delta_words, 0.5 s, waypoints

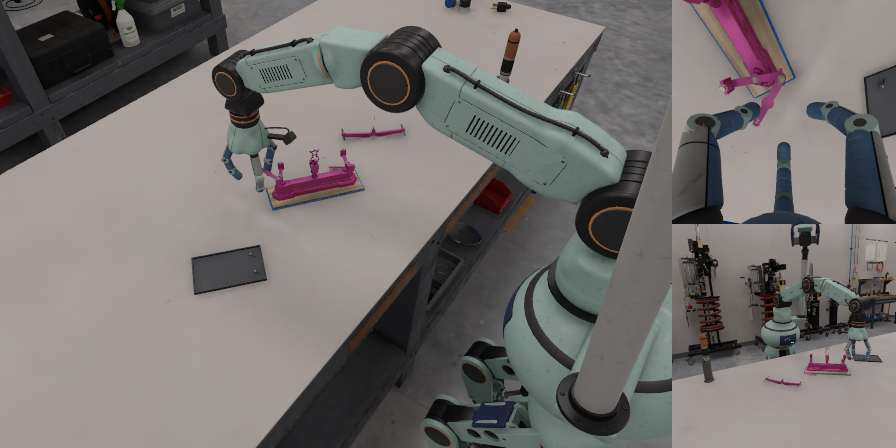R -187 750 861, 0 100 0, -63 0 -77, 60, tips 0 -38 147, 33 19 146, -33 19 146. Base. Camera 836, 0 73 69, 100 1 0

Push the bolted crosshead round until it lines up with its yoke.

R left 3 near 3 tipaway 0 close 15t500510498i500500500m500500500 B500500500
